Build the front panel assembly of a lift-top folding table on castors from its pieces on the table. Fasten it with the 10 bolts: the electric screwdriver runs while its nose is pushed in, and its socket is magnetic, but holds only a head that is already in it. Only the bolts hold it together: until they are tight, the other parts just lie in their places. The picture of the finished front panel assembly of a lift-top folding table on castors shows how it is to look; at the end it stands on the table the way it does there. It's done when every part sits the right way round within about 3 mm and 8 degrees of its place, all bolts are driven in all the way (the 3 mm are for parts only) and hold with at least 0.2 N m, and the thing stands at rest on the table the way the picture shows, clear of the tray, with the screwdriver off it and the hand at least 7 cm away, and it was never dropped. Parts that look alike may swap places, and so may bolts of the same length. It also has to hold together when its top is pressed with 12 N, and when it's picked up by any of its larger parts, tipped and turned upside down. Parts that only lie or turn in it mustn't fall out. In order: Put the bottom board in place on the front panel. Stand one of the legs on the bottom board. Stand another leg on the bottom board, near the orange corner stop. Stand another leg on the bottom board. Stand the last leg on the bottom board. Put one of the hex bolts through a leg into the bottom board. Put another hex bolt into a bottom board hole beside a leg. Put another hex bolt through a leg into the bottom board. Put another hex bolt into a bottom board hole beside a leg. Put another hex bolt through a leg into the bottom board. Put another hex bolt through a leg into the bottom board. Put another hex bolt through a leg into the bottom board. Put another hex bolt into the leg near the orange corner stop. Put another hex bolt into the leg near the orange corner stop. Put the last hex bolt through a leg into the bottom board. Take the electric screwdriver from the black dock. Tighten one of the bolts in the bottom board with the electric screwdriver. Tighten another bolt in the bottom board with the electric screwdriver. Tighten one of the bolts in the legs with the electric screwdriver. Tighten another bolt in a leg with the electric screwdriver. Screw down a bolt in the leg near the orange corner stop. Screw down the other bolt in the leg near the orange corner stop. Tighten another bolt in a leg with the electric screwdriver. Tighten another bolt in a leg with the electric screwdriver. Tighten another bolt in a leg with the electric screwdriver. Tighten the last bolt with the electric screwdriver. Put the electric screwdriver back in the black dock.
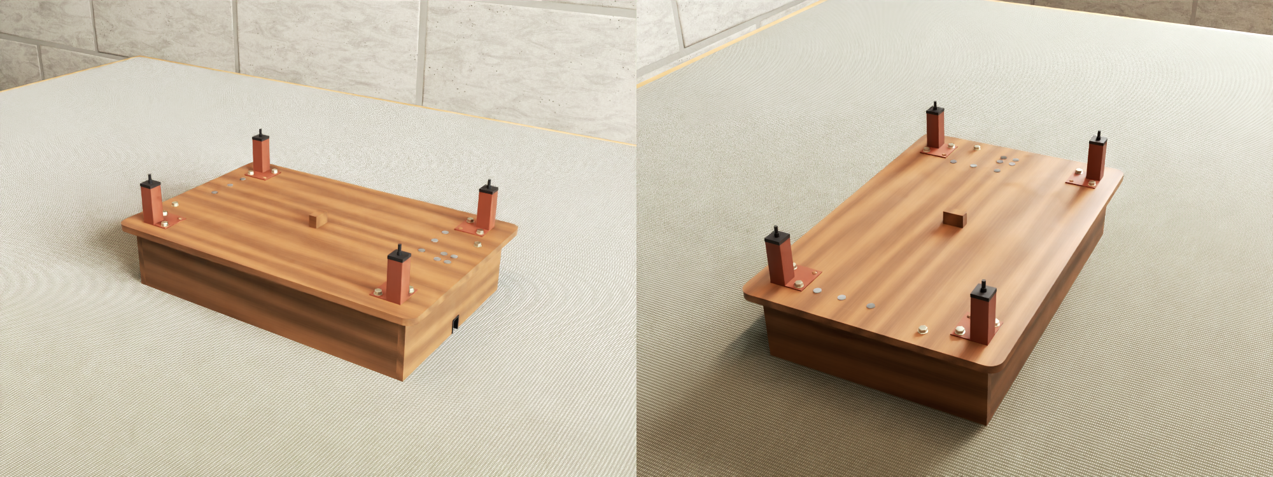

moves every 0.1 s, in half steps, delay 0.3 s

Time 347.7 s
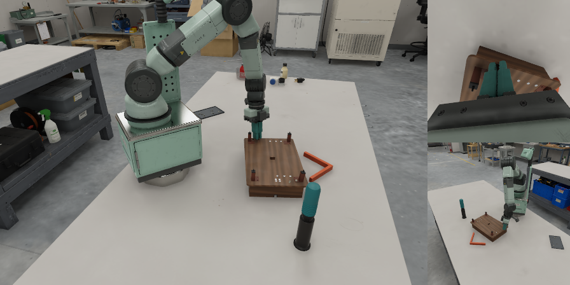C531 R544655516506598483588503548006e516525499

hold
hold
hold
hold
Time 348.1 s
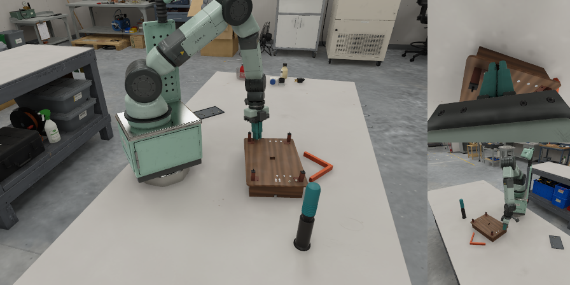C531 R544655516506598483588503548006e516525499

hold
hold
hold
R500502500500500500514
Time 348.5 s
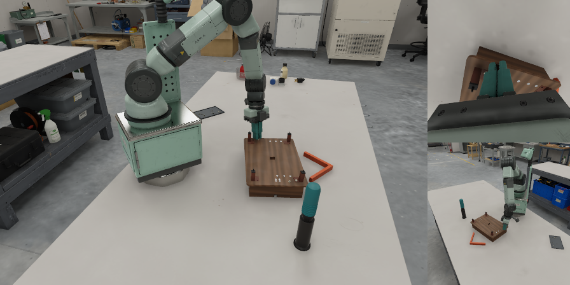C531 R544655516506598483588503548006e516525499

R500502500500500500508
hold
hold
R498498500
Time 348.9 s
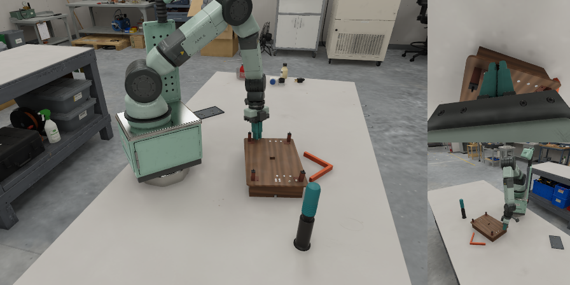C531 R544655516506598483588503548006e516525499

R498486500
R500470502
R497466506
R497470508
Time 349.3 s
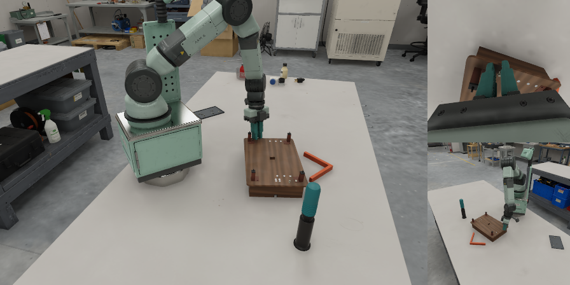C531 R544655516506598483588503548014e516525499

R499482506
hold
R500500500
hold
